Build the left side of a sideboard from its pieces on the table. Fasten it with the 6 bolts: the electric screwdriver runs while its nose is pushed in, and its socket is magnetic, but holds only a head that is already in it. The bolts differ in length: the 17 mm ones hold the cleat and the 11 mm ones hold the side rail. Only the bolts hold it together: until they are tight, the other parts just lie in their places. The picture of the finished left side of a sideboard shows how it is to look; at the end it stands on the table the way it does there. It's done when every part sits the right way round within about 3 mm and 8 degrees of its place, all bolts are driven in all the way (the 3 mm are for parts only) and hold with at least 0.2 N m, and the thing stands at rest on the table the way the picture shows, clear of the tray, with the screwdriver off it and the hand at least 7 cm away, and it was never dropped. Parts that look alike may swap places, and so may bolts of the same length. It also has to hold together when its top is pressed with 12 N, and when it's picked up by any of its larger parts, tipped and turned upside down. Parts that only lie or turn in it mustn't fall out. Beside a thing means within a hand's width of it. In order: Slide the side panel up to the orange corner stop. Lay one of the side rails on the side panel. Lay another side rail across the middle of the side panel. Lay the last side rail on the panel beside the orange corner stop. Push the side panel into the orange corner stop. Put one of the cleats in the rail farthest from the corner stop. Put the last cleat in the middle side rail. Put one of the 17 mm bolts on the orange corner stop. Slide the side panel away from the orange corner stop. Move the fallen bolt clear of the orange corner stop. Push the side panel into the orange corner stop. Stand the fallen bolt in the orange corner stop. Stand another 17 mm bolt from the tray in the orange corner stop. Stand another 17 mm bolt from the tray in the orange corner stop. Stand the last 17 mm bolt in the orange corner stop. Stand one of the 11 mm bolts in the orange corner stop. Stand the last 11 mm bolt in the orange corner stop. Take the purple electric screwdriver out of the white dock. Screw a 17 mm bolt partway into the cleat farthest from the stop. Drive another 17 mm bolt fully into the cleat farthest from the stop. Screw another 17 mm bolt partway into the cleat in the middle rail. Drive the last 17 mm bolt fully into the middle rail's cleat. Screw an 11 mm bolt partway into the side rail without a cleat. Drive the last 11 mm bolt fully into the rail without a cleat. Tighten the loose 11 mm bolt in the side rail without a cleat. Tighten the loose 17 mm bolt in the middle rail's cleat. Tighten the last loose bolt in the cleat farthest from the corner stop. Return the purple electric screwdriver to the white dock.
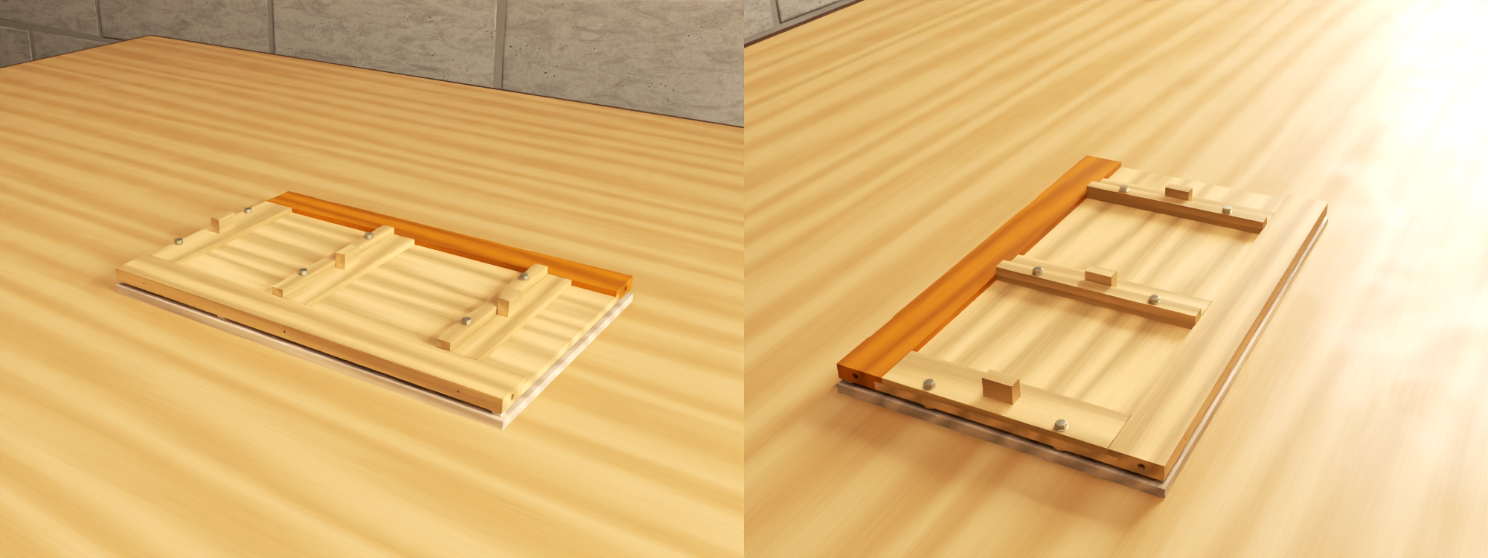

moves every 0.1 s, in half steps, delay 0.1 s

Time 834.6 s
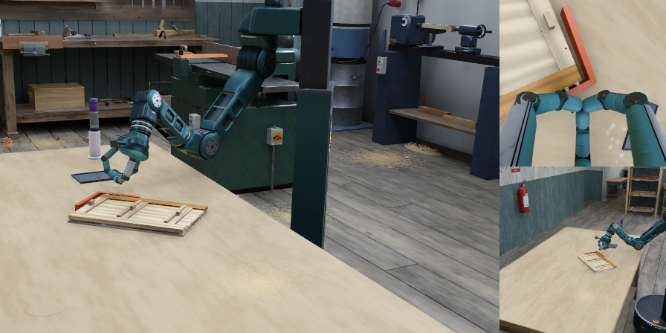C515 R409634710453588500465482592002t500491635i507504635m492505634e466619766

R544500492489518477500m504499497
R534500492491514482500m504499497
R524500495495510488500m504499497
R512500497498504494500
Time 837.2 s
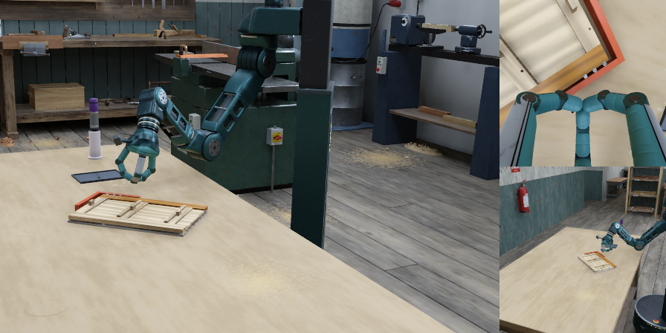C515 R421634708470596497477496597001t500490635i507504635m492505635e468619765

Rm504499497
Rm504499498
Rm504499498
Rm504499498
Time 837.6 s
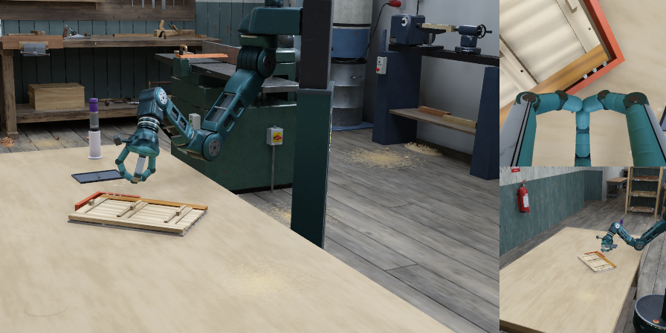C515 R421634708470596497477496597001t500490635i507504635m492505635e468619765

Rm504499498
Rm503499498
Rm503499498
Rm503499498
Rm503499498
Rm503499498
Rm503499498
Rm503499498
Rm503499498
Rm503499498
R496506496m503499498
R489514489m503499498
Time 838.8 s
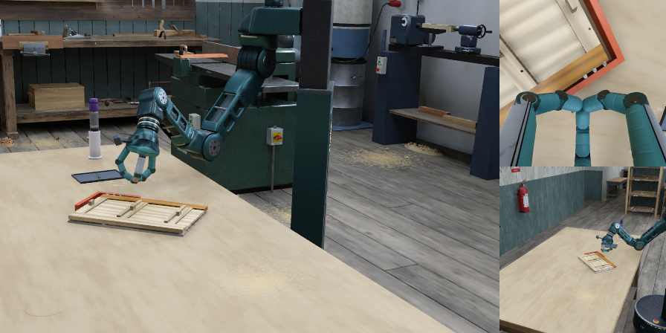C515 R420634708470595497477496597001t500490635i507504635m492505635e468619765

R483524483i497498498m503499498
R479530479m503499498
R483530485m503499498
R492522494m503499498
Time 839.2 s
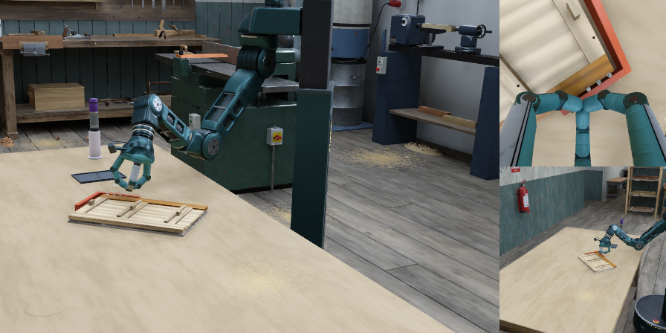C515 R417640704471596498477495597001t500490635i507504635m492505635e467618765

R500516500m503499498
R502508500m503499498
R502504500i497497497m503499497
R500502500i497497497m503500497
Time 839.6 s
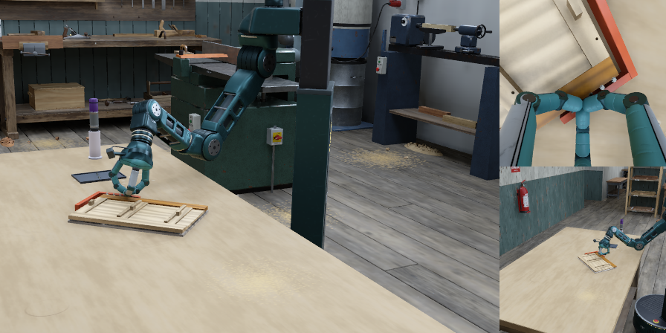C515 R417643704470596497477495597001t500490635i507504635m492505635e468619765

Ri497497497m503500498
Rm503499498
Rm503499498
Rm503499498
Rm503499498
Ri498498498m503500498
Rt500501499i499499499m501500499
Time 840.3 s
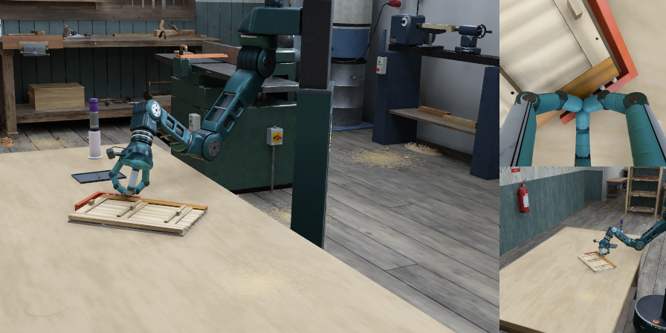C515 R417643704470596497477496597001t500490635i507504635m492505634e468619765

Rt500499500i501500500m499500500
Ri501501500m499501500
Rt500497500i502501500m498501500
Rt500496501i504502501m497502501
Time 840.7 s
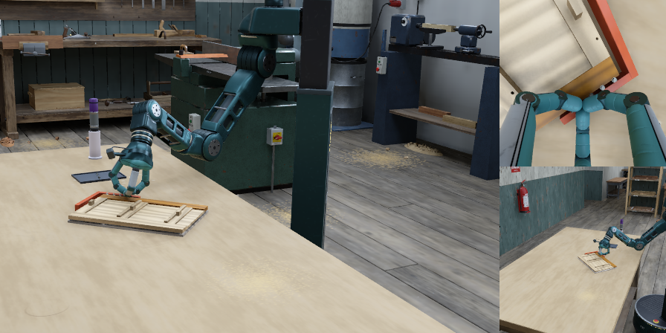C515 R417643704470596497477496597003t500490635i508505635m491505634e468619765

Rm497502502
Ri503502502
Rt500499500i502501501
Rt500499500m499501501
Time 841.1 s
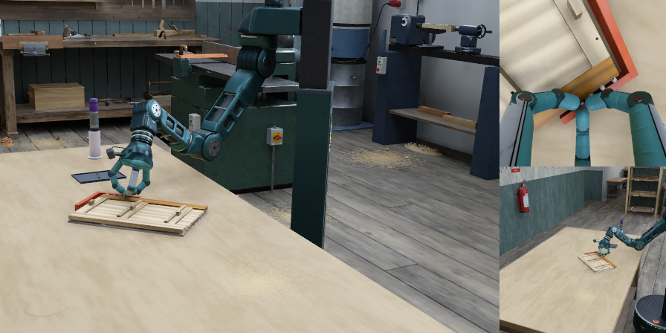C515 R417643704470595497477496597010t500486636i511507636m489507635e468619765

R500498500
R500492500m498501501
R502486502t500498500i502501500m497502501
R510474509m498501500
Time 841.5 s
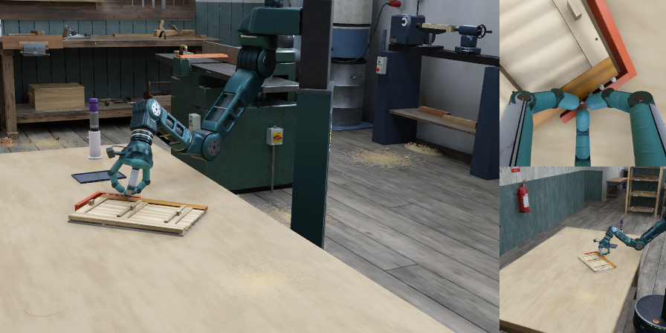C515 R417642704470596497477496597012t500485636i512507636m487507636e468619765

R519464519t500498500i502501500m498501500
R521464519
R517474517
R508486510
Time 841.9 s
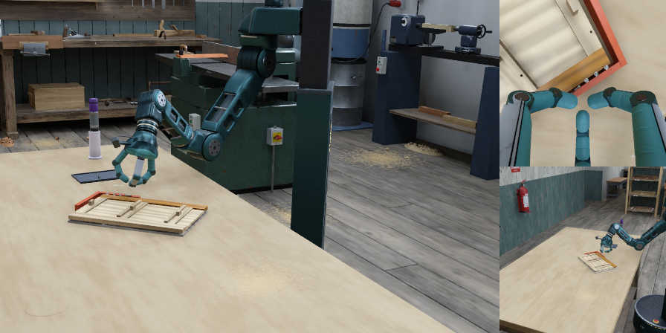C515 R420635707470595497477496597017t500483636i514508636m485509636e468619765

hold
hold
hold
hold
hold
